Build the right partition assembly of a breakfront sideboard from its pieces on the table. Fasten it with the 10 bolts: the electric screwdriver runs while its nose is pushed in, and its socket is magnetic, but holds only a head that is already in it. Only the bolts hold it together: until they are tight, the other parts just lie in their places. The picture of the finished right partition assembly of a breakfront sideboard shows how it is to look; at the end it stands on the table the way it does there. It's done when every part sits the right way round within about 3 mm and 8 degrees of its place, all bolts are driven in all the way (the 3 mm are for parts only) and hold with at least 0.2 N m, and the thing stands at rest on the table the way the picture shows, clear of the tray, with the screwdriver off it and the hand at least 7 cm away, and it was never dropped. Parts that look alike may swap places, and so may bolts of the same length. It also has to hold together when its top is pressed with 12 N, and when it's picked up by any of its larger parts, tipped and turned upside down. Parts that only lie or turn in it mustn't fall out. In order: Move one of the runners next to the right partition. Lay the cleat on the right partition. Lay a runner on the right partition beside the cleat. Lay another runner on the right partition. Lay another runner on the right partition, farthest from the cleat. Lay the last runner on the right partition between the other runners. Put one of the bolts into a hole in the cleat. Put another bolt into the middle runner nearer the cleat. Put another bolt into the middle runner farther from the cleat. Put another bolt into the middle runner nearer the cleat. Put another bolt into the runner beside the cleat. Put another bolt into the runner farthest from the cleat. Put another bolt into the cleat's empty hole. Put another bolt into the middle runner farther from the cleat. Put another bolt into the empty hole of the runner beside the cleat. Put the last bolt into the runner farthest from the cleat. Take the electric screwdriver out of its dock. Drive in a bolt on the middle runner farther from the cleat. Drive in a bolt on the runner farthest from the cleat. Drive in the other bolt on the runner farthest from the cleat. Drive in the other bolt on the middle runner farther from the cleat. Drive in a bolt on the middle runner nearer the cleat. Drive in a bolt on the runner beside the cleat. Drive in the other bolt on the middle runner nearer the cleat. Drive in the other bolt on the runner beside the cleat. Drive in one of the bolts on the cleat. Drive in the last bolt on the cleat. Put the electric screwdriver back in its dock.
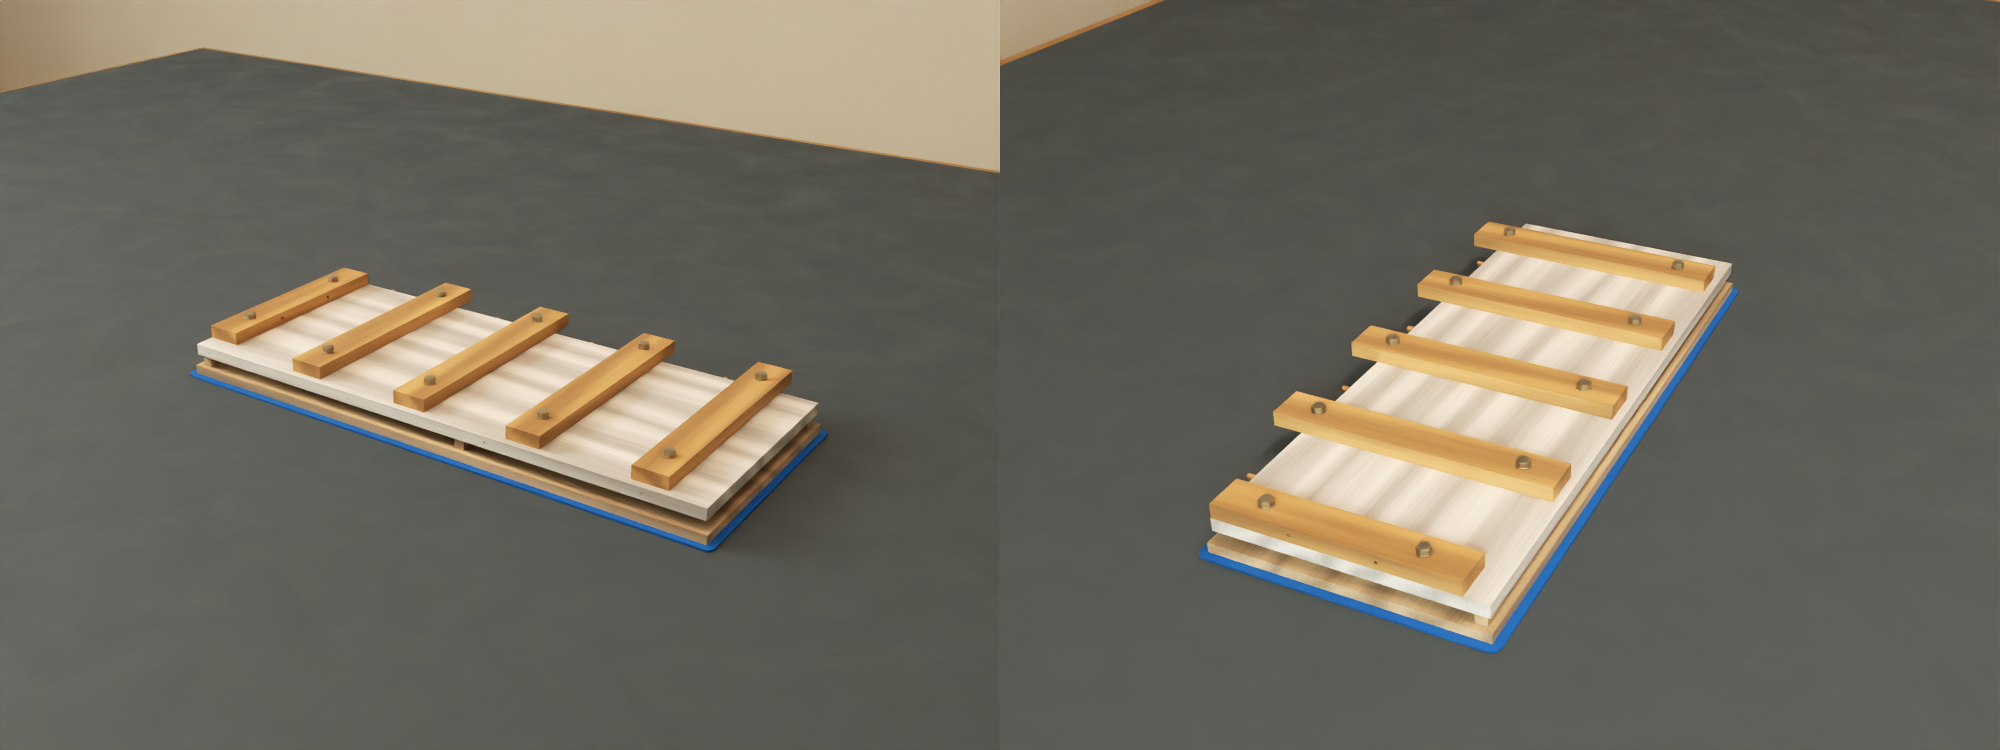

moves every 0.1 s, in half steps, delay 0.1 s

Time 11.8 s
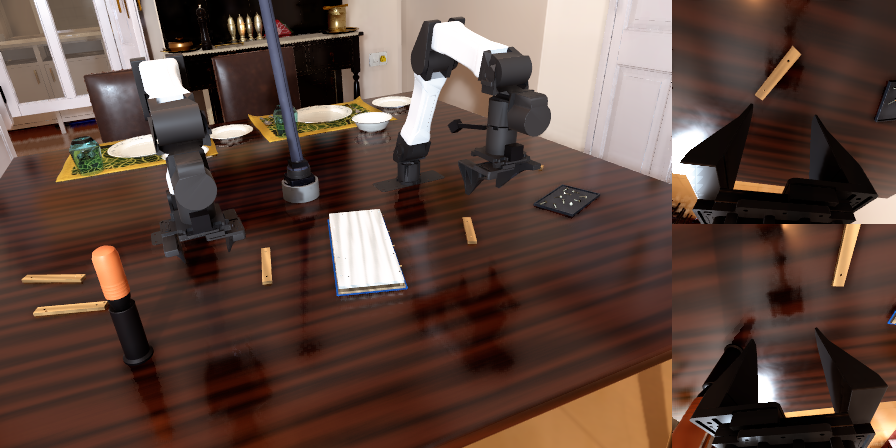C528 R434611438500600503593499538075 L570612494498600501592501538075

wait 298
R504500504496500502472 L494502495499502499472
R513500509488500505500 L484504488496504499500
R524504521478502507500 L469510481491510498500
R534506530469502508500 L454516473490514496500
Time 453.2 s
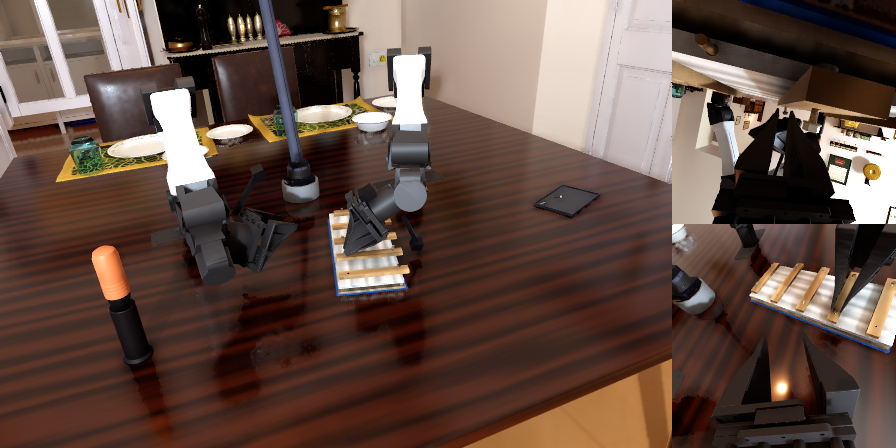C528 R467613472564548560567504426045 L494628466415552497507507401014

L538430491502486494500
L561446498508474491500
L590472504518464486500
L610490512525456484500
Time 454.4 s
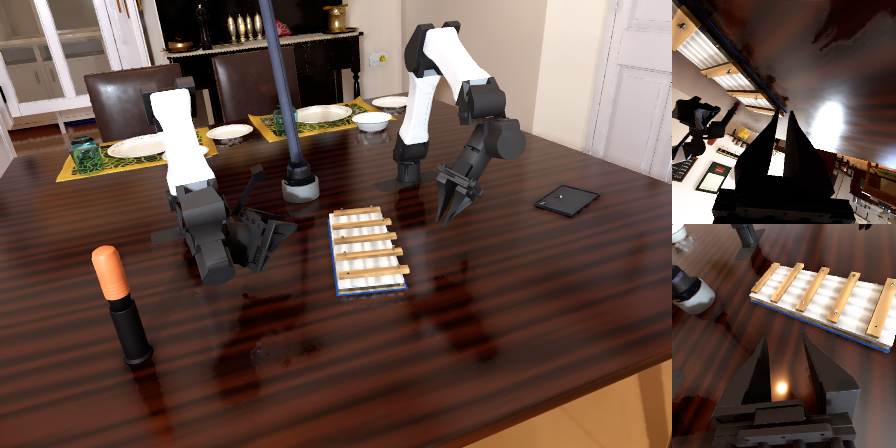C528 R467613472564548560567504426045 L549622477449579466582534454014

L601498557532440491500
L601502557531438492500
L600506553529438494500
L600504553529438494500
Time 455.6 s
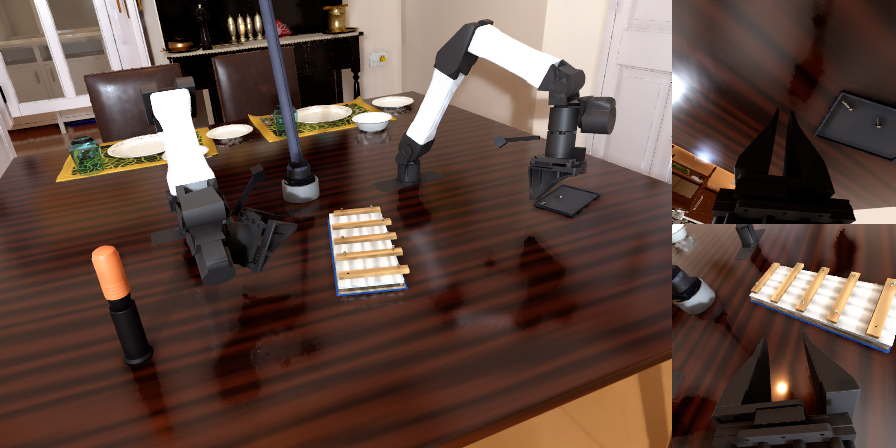C528 R467613472564548560567504426045 L606625509493599484562516577014

L586516578527442500500
L574516576524446500500
L564516570521452500500
L553522558518462500500
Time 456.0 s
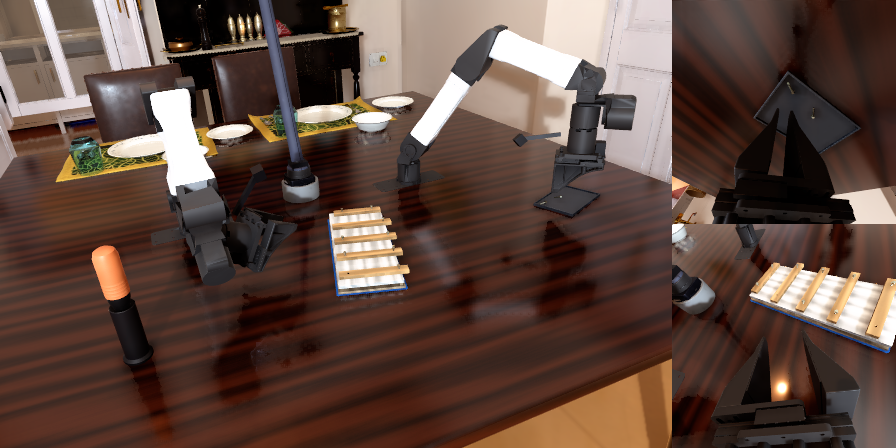C528 R467613472564548560567504426045 L621628523497600497531503595014

L541532544514472499500
L523538531510482498500
L507540519507490501500
L498534514
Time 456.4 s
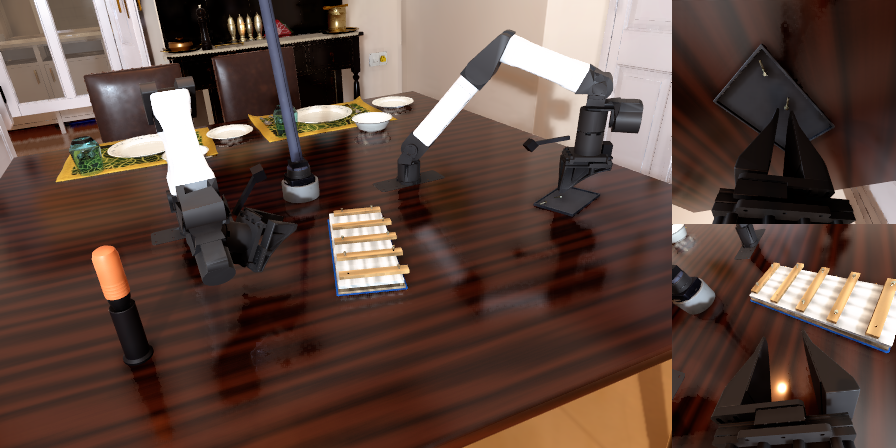C528 R467613472564548560567504426045 L626633529499600503519498598014

L498524511
hold
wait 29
L502514507
L503516505503496503500
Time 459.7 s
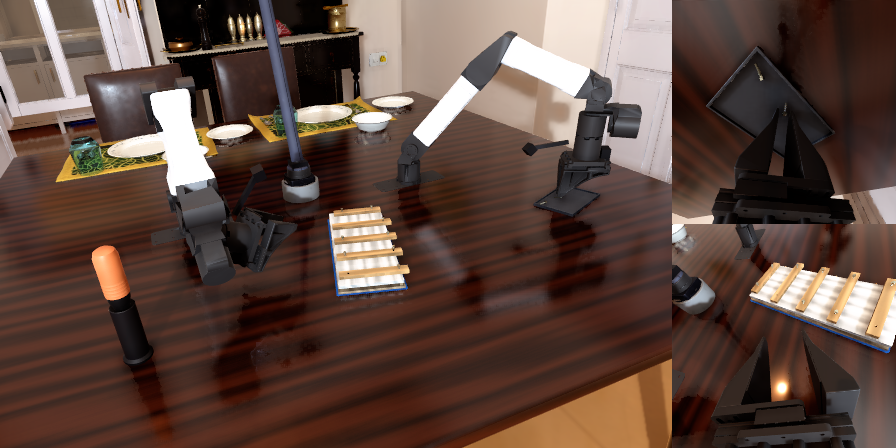C528 R467613472564548560567504426045 L626634529498600503518497598014

L504518504501494501500
L506518505501494501500
L506520505503494503500
L503520505
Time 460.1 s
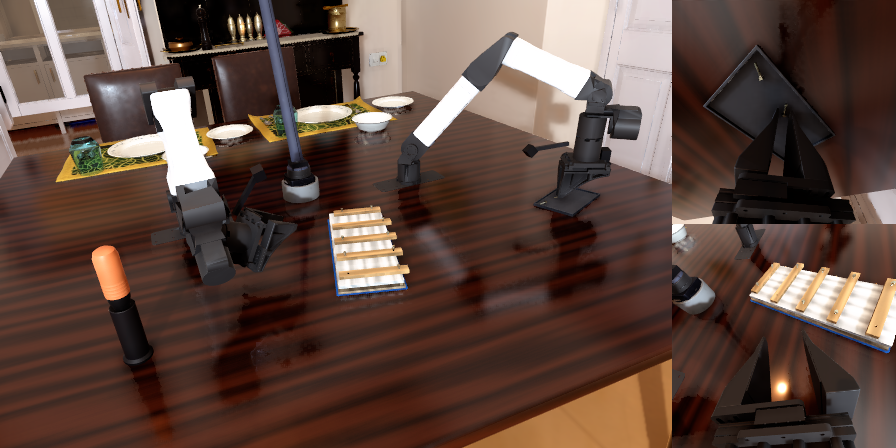C528 R467613472564548560567504426045 L626636529497600504516497599014

L506516502
hold
L504514504
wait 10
L504514504501498501486
hold
hold
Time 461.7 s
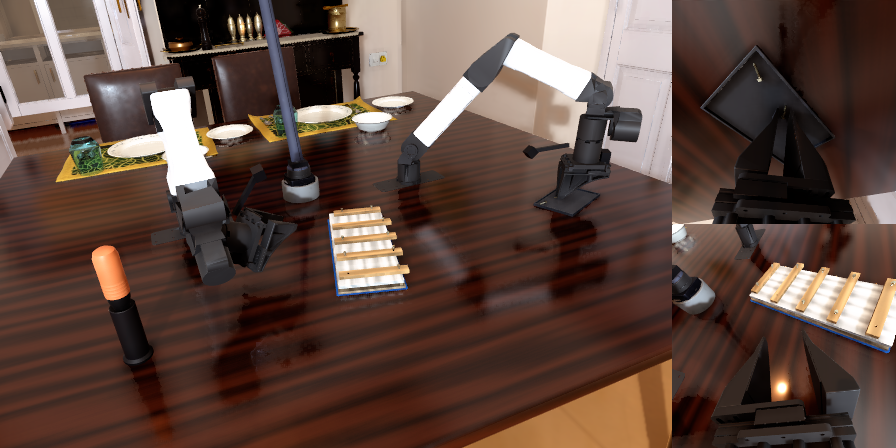C528 R467613472564548560567504426045 L626636529496600503516497599006

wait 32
L503506503500496500500
L504484498499492499500
L501466496497486497500
L500466494497476497500
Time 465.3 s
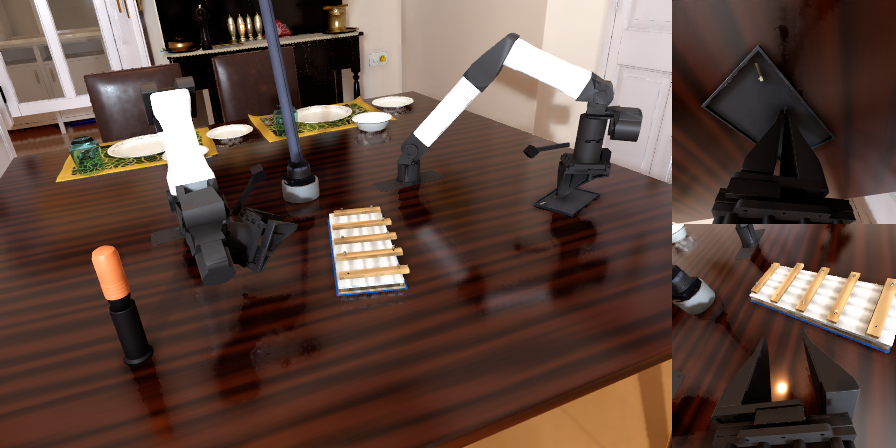C528 R467613472564548560567504426045 L626634529496600503512497599006

L500474494497464497500
L505478491497452495500
L509480490495444493500
L508484488497440495500
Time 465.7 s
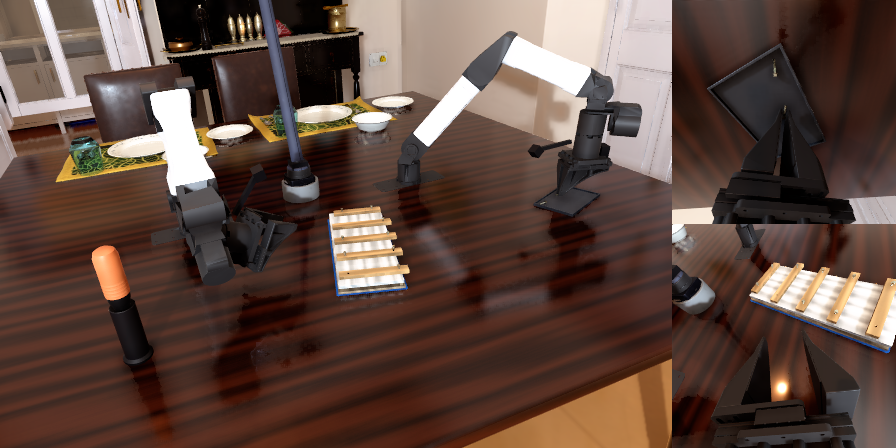C528 R467613472564548560567504426045 L626632527497600502484498599006

L506490490497436497500
L508492491499436499500
L510490495497440497500
L512488495498446496500
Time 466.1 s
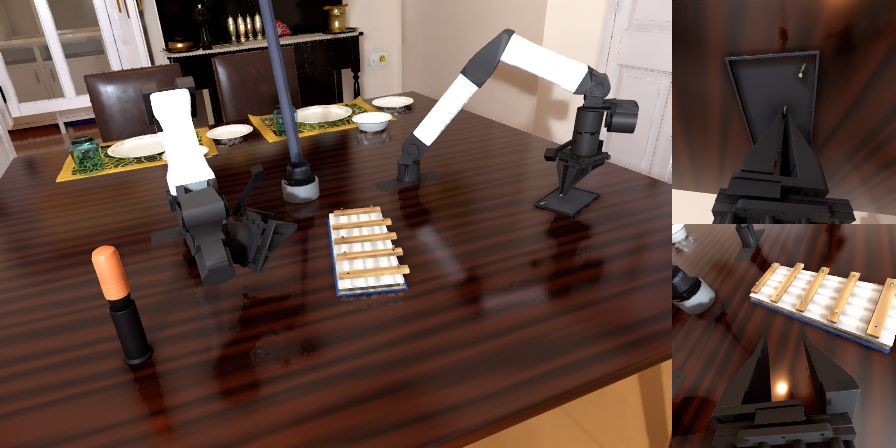C528 R467613472564548560567504426045 L627632526496600501445497584006

L511488496498452496500
L513490498497458497500
L510496501497466497500
L507514501499476501500
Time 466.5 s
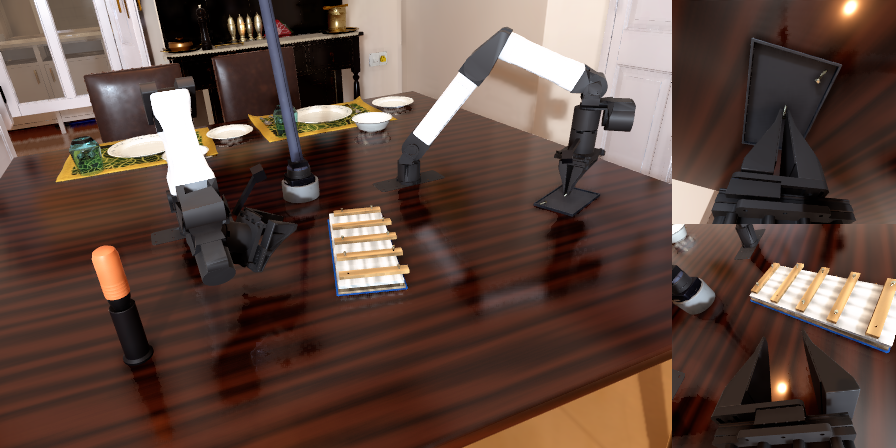C528 R467613472564548560567504426045 L629633526496600501424497565006

L501526501500486503500
hold
L499518501
L499514501
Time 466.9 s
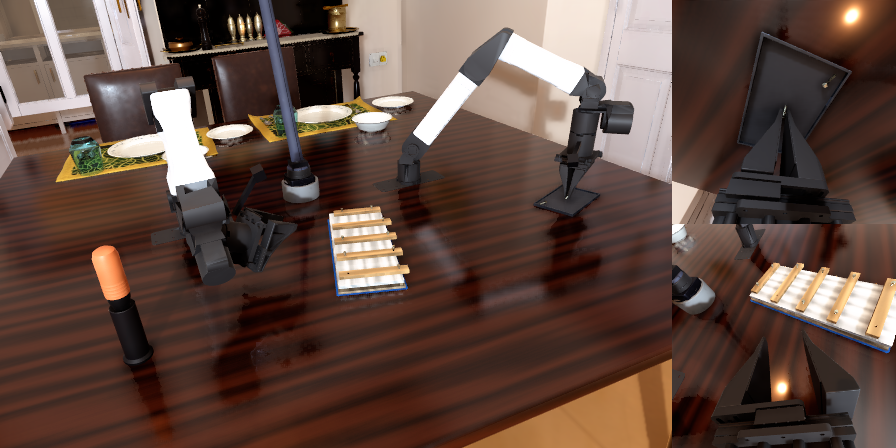C528 R467613472564548560567504426045 L629635525496600501421497561006

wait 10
L500514500
L501516501502498504500
L501518501
hold
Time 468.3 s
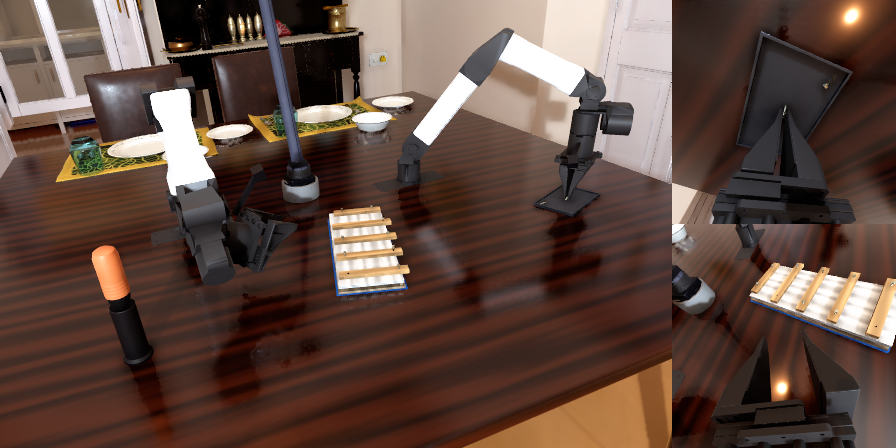C528 R467613472564548560567504426045 L629636525495600502421495562006

L504510501
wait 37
L503508500
L501502501500500500514
L501500501500500500507
hold
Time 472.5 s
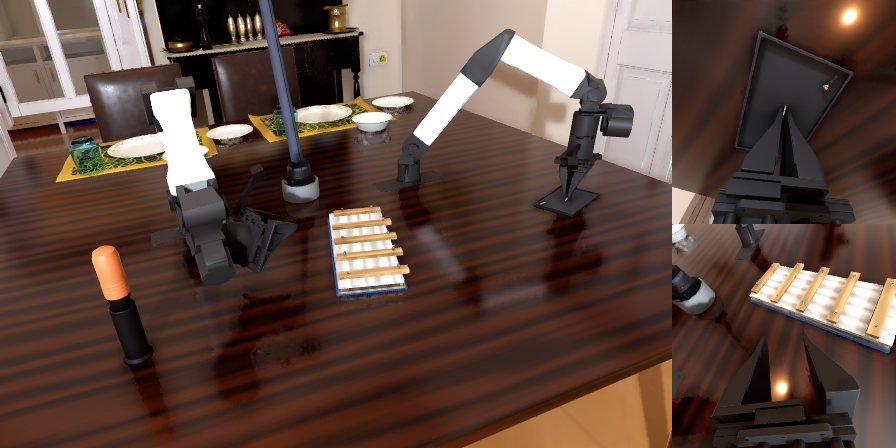C528 R467613472564548560567504426045 L628636526494600502422494562019

L507488495497498497500
L506470490496498496500
L504464493493500499500
L503468500491500508500
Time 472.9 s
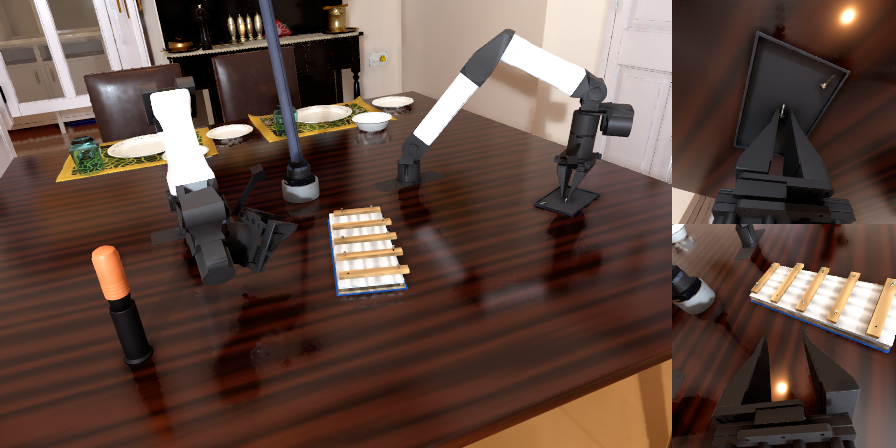C528 R467613472564548560567504426045 L628634525494600502421494562013

L503474500484502515500
L504482501474500520500
L501494501470498525500
L500500503470498525500
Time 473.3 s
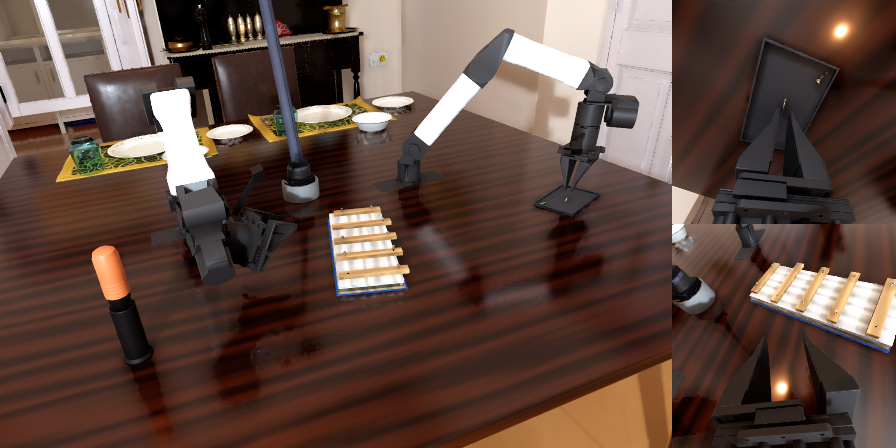C528 R467613472564548560567504426045 L629629525485598489422495563013

L500510503473500522500
L500522503478500516500
L501528501486500509500
L501528501
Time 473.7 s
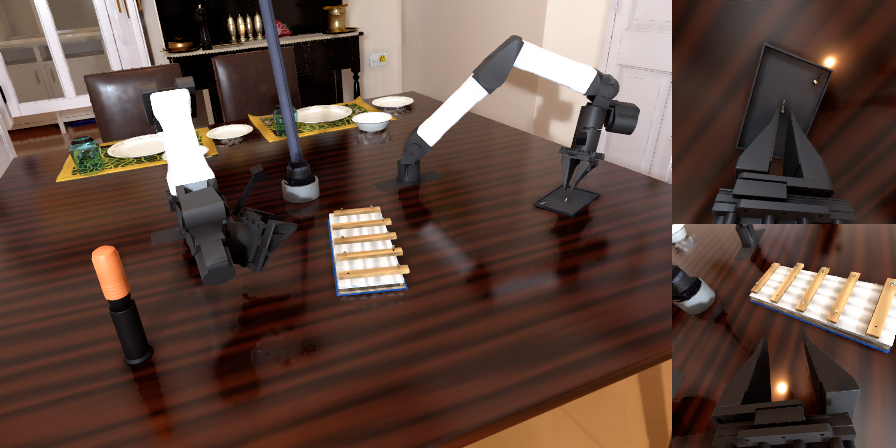C528 R467613472564548560567504426045 L629631526474593474422496563013

L500524500
hold
hold
L496514502498498506500
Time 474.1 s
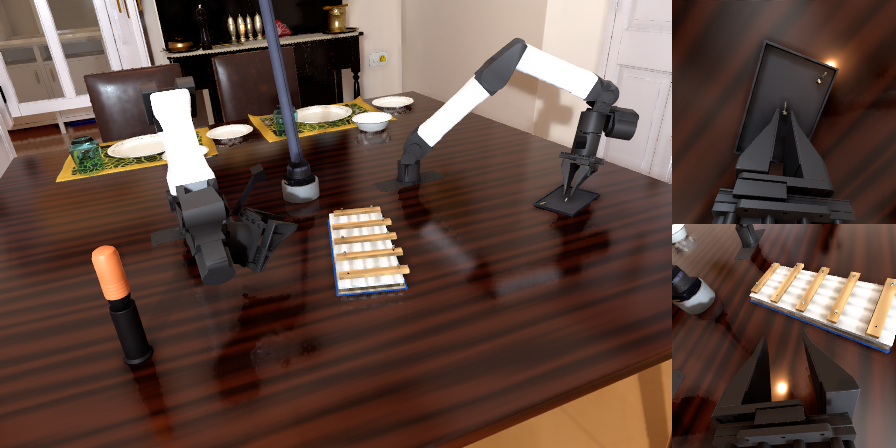C528 R467613472564548560567504426045 L630633526475593473422497563013

hold
hold
hold
hold
hold
L496512502499500504500
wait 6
L497514500
L497518500502498507500
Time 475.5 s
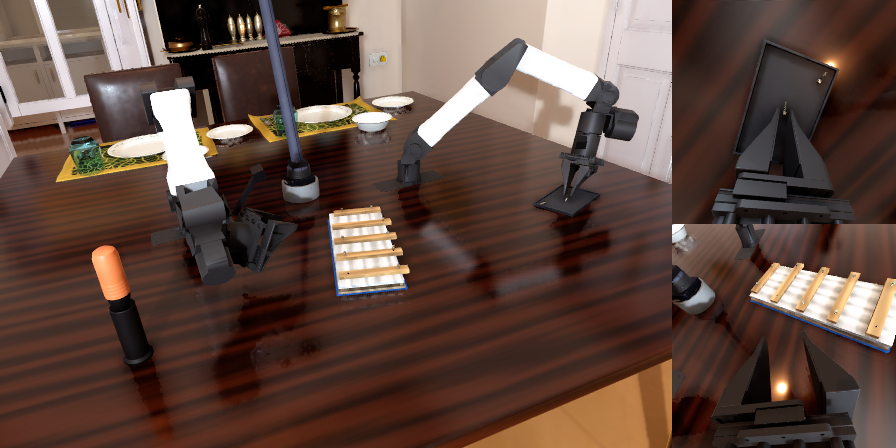C528 R467613472564548560567504426045 L629633525474593473422497563013

L496520502503496508500
L497520503
L500518503503496505500
L499518501
